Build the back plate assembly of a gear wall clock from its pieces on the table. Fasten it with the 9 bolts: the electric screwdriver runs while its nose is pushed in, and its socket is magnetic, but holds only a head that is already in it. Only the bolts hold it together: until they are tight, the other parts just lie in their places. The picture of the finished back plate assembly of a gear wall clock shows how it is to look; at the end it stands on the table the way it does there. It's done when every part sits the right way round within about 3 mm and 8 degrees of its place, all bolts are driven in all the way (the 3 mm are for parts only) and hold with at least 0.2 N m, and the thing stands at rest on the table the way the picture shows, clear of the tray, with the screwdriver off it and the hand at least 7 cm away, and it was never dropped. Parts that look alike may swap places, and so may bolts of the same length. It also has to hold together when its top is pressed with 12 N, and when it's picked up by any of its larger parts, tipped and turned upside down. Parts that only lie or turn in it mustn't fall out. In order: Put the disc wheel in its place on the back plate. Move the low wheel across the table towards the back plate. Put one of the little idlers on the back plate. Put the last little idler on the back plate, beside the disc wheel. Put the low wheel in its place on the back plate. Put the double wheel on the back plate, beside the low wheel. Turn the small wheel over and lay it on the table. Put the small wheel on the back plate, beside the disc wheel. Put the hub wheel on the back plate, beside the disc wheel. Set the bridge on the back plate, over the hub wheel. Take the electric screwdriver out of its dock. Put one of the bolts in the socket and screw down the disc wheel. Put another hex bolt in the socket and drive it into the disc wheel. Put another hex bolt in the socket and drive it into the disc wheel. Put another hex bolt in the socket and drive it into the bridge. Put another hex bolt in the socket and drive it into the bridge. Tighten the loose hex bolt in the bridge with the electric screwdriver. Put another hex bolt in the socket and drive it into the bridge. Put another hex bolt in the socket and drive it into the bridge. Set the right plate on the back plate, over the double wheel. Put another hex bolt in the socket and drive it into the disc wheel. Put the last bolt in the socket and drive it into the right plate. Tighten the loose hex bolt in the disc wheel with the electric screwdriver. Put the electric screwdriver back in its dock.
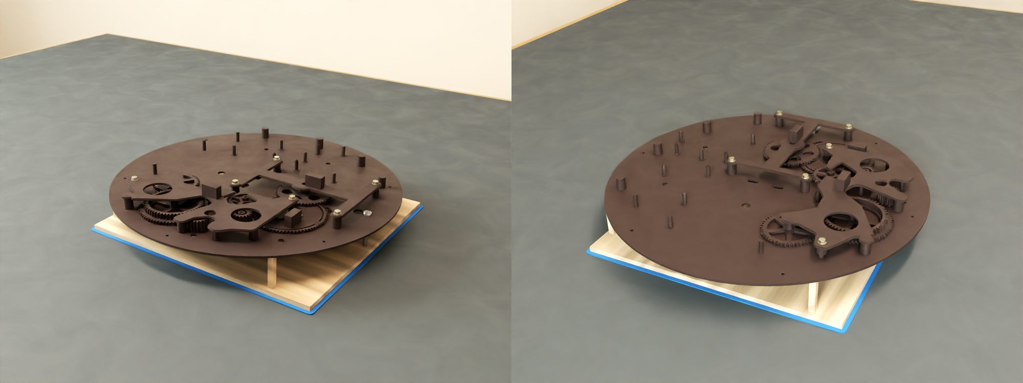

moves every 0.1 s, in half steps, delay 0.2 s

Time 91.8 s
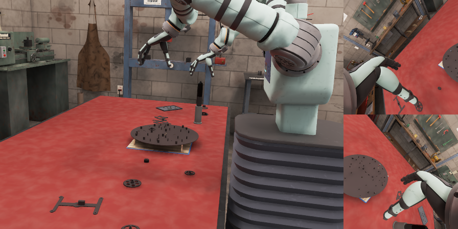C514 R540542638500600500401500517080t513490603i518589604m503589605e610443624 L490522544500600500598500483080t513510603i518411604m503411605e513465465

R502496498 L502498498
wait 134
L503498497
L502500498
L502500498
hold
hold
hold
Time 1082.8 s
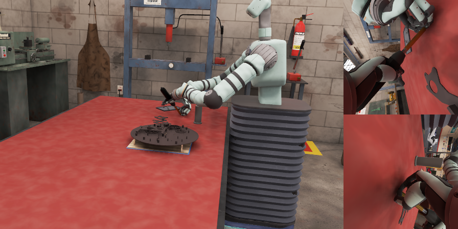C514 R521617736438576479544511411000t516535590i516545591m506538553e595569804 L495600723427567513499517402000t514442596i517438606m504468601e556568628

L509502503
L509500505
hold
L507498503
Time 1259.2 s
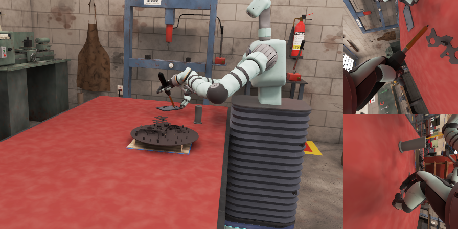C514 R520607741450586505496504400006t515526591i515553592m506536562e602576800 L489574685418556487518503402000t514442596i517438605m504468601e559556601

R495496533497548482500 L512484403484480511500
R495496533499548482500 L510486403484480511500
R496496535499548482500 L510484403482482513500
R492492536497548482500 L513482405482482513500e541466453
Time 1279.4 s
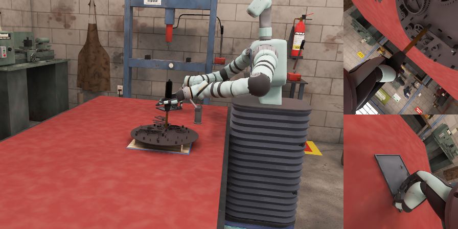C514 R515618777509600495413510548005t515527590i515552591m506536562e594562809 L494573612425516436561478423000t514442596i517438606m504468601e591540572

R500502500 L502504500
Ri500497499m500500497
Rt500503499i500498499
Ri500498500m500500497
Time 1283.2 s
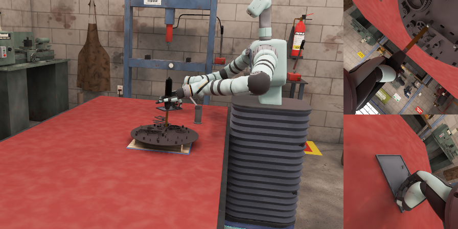C514 R515618776508600496413510548000t515533589i516545590m506537553e594563809 L494569612425515436561478424000t515442596i518438605m504468601e590538572

hold
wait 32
Rt499504498 Lt503480484
Li500509499
hold
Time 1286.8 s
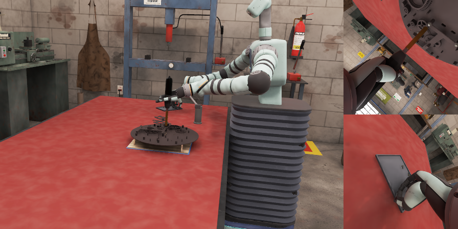C514 R515618776508600495413510548000t515533589i516545590m506537553e594563809 L494569612425515436561478424000t515442596i517438605m504468601e590538572

hold
hold
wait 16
Rt500504499
hold
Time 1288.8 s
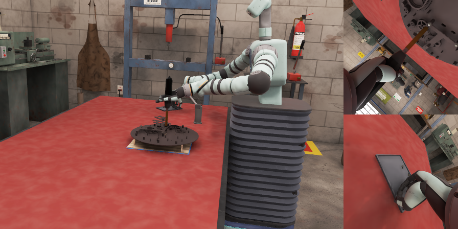C514 R515618776508600496413510548000t515533589i516545590m506537553e594563809 L494569612425515436561478424000t515442596i518438606m504468601e590538572

hold
hold
hold
hold
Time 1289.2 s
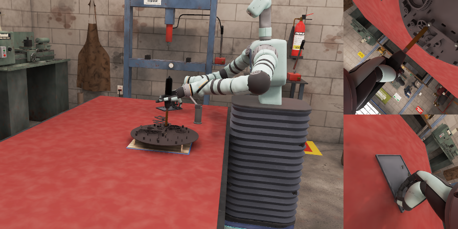C514 R515618776508600496413510548000t515534590i516545590m506537553e594563809 L494569612425515436561478424000t515442596i518438606m504468601e590538572

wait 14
Rt501504498
hold
hold
hold
Rt500504498
hold
hold
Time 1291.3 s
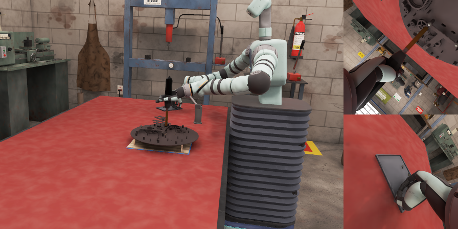C514 R515618776508600496413510548000t515534590i516545590m506537553e594563809 L494569612425515436561478424000t515442596i518438606m504468601e590538572

hold
R502498502 L502492502
R504490501502494498500 L504478510
R506478499506484497500 L505468519502502498500
R509474490510468496500 L504472536505508495500
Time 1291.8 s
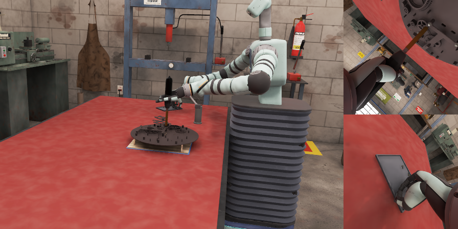C514 R515618776509600496413510548000t515534590i516545590m506537553e594562809 L494569612425515436561478424000t515442596i518438606m504468601e590537572

R512478478513452496500 L501480555509514492500
R516486473515446495500 L501492567511518490500
R515492471515446495500 L500500575512520488500
R515496469516446497500 L501502581512520488500
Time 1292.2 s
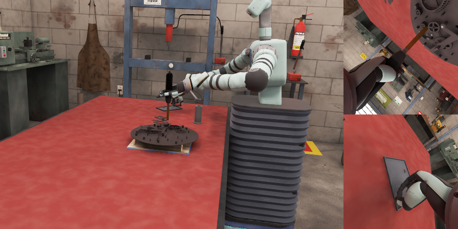C514 R517613773511599507403509522000t515534590i516545590m506537553e593558812 L494565621421521442554479419000t515442596i518438606m504468601e586537573

R517498469516444499500 L502502585512520488500t504480484e459514521
R519498470516444501500e493484507 L501502589512522488500
R519500470517446503500 L501502591512522488500
R519500470515446504500 L501502591514522488500
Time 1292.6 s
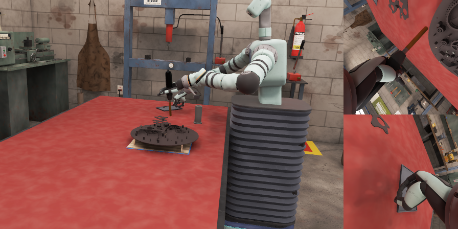C514 R520613767506597525402511481000t515534590i516544590m506537553e592556813 L493566640416532456540482410000t515442596i518438606m504468601e577541578

R521500470515446506500t500505498i501496498 L499506591514522488500
R521498470513446508500 L499508593512522488500
R520496472512446510500 L502510597512522488500
R520498474512446512500 L502510599514522486500
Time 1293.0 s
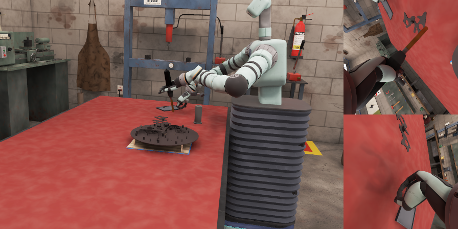C514 R524614760489593536418512444000t515534590i516544590m506537553e592554815 L493569660414543473523487404000t515442596i518438606m504468601e568546586

R520498472510446512500 L502510599514522486500
R521498470508446513500 L504508597514524488500
R521500470506444513500 L504506597512524488500
R522498472505444515500 L504510597512522488500
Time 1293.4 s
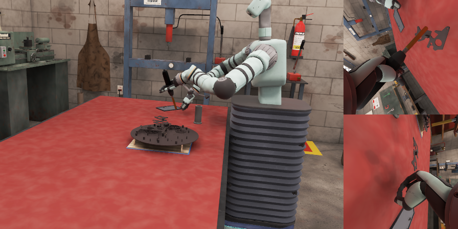C514 R527613754465587535446512416000t514534590i516545590m506537553e593551817 L492572682415552491507494400000t515442596i518438606m504468601e558550598

R520498474505446515500 L504518597512522488500
R518500475503446516500 L506524596514522488500
R516504477501448516500t501504497 L506530596514522488500
R513508484500460512500 L508534596512522488500
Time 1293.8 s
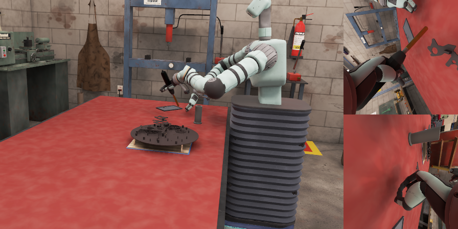C514 R530614747444580519485512402000t514534590i516544590m506537553e593546819 L493576704420559510490503401000t515442596i518438606m504468601e551553611

R509510492499472508500 L510534594512520488500
R506510497499484504500 L510532584510518488500
R504506497t501505497i500496498 L512530573511516490500t503480484
R503504495 L518528558509514492500
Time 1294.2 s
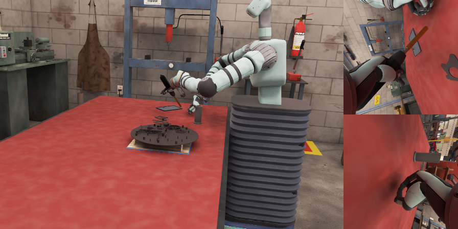C514 R532616744434575502511512401000t515534590i516544590m506537553e590543819 L494585726429565527476513404000t515442596i518438606m504468601e545553626

R502504498 L523528543505510493500
R502504498 L527526528503506495500
L527524514
L523518504
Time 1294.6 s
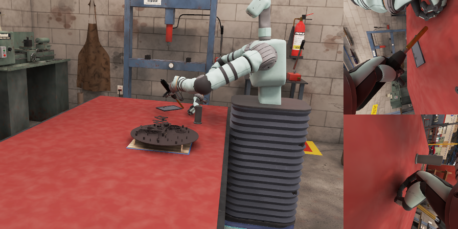C514 R532618744434575501512512401000t515534590i516544590m506537553e590544819 L497592738435567536468519407000t515442596i518438606m504468601e544554634

L518510501
L512504498
hold
hold
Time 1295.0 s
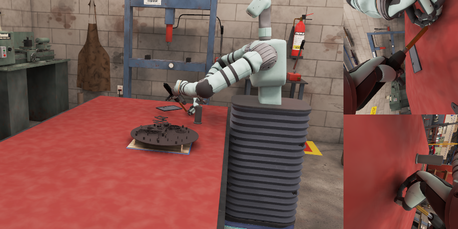C514 R532618744434575501512511401000t515534590i516544590m506537553e590544819 L501596739435567537468520407000t515442596i518438606m504468601e546558635

L502496500
hold
hold
hold
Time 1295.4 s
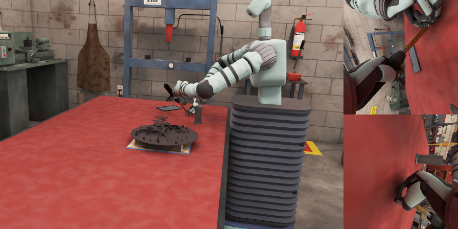C514 R532618744434575501512511401000t515534590i516544590m506537553e590544819 L501597740435567537468520407000t515442596i518438606m504468601e546558635

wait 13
Rt501506497
hold
Ri501496499
R502500498t500504498
hold
hold
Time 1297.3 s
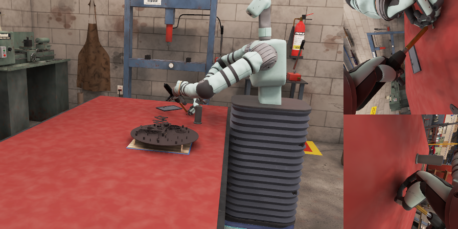C514 R532618744434575501512511401000t515535589i516543590m506537553e590544819 L502597740435567537468520407000t515442596i518438606m504468601e546558635

Rt500505498
hold
hold
Ri500496498
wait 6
L502498500
L502502502
L504502501
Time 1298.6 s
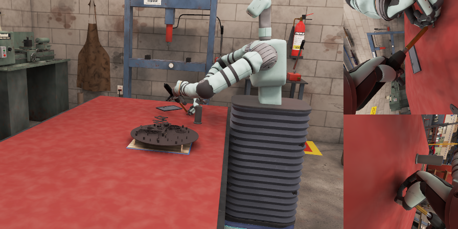C514 R532618744434575501512511401000t515535590i516543590m506537553e590544819 L501597740435567537468520407000t515442596i518438606m504468601e546558635

L506500499
hold
hold
L504496499
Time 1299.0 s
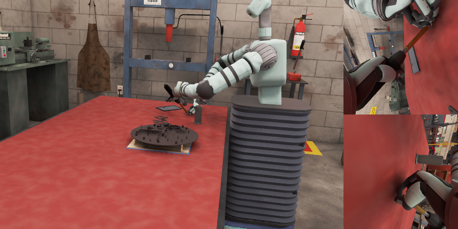C514 R532618744434575501512511401000t515535590i516543590m506537553e590544819 L502598740435567537468520407000t515442596i518438606m504468601e547559636

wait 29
L497484496
L489470494498500500500
L487450492496498503500
L488430492495494505500
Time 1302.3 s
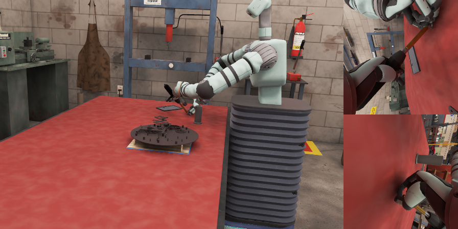C514 R532618744434575501512511401000t515535590i516543590m506537553e590544819 L501596740435567537468520407000t515442596i518438606m504468601e546557635

L494412491493490509500
L498400488492488512500
L492408467492486513500e493486481
L486426438492484513500
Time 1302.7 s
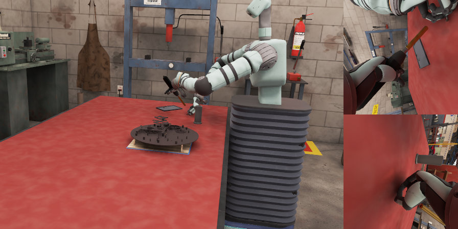C514 R532618744434575501512511401000t515535590i516543590m506537553e590544819 L499580738430564530472514405000t515442596i518438606m504469601e543553633

L484448417490484514500
L485462407490486514500
L485472407490486514500
L485478411490484514500
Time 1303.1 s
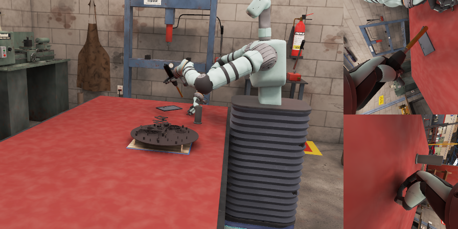C514 R532618744434575501512511401000t515535590i516543590m506537553e590544819 L495566723421558518482505402000t515442596i518438606m504469601e544550621

L484478414490484514500
L486478413490486512500
L485478411490486512500i499509498
L483482410490484514500
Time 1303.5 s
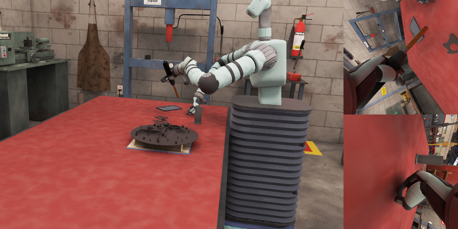C514 R532618744434575501512511401000t515535590i516543590m506537553e590544819 L492561704413550505492497400000t515442596i518438606m504469601e549546608

L483484410490484514500
L485484411490484514500
L488484413488484514500
L488480413488486514500
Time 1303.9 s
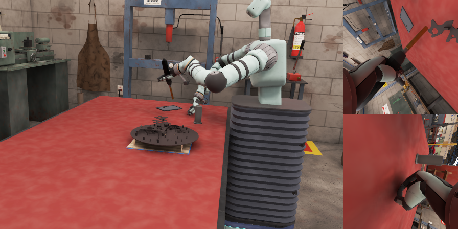C514 R532618743434575501512511401000t515535590i516543590m506537553e590544819 L488557684409540492504490401000t514442596i517438605m504469601e555542596

L488480415490486512500
L488482415492486512500
L487484423492486512500
L488486431492488512500
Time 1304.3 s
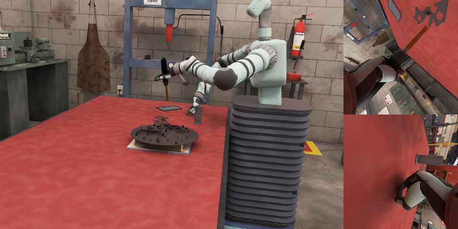C514 R532618743434575501512511401000t515535590i516543590m506537553e590544819 L485553665407530480515483403000t514442596i517438605m504469601e564537586

L490488441493490509500
L493490448495490507500
L495490458495490507500
L496488466495492507500
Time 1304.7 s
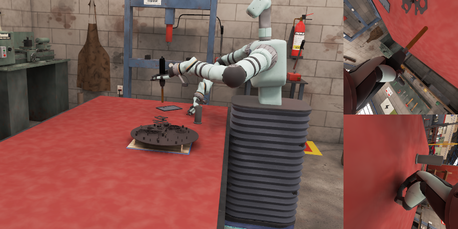C514 R532618743434575501512512401000t515535590i516543590m506537553e590544819 L482551650407521471525479405000t514442596i517438605m504469601e570533580

L498492474497494505500
L499492480498496502500
L500492488498498502500
hold
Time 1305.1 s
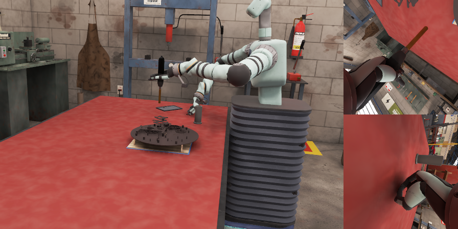C514 R532618743434575501512512401000t515535590i516543590m506537553e590544819 L481550642407516466530478407000t514442596i517438605m504469601e572532578

hold
hold
hold
hold
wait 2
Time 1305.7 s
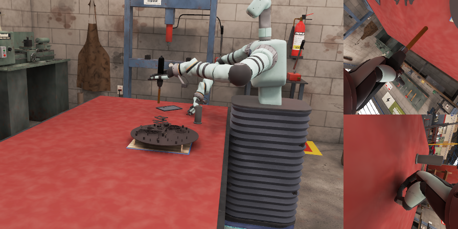C514 R532618743434575501512512401000t515535590i516543590m506537553e590544819 L481549641407515465531477408000t514442596i517438605m504469601e573532578

Rt500503498i500499499m500500502
Rt500498500i499504501m500499506
Rt500495500i499507501
Rt500494501i499507502m500500507
Ri499508503
Ri499507503m500500503
Ri499507503 Li500508499
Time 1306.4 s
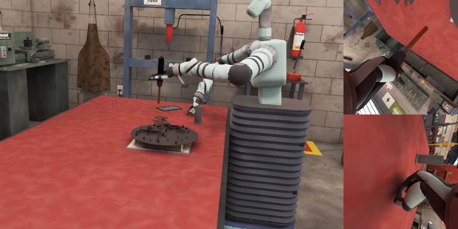C514 R532618743434575501512512401000t515530590i516546590m506536560e590544819 L481549641407515465531477408000t514442596i517438605m504469601e573532578

R502500500500500498500i499507503
R502492498500500490500
R499484496500502478500i499506503
R497480496498502466500i500501501
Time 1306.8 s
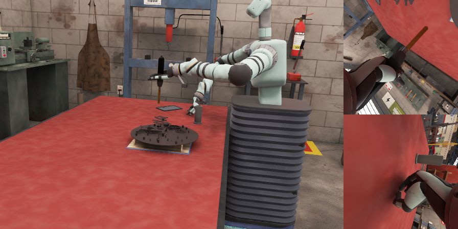C514 R532617743435576500512511401002t515529590i515550591m506536562e588541819 L481549641407515465531477408000t514442596i517438605m504469601e573532578

R499482494499500456500i500497499
R497486496499502456500e365328358
R485484509502506461500i500497499e385348322
R480478511502504461500e431408355
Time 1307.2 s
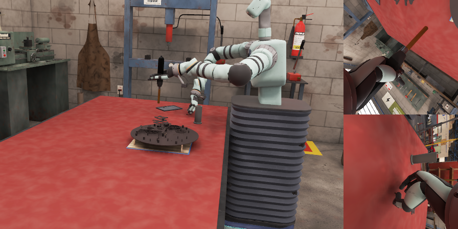C514 R533615742458591499515505401003t515529590i515552592m506536562e566515803 L481549641407515465531477408000t514442596i517438605m504469601e573532578

R483480505500502453500e467470410
R487488504502502449500e481506444
R495494507502502465500
R501498504502502486500e494510487
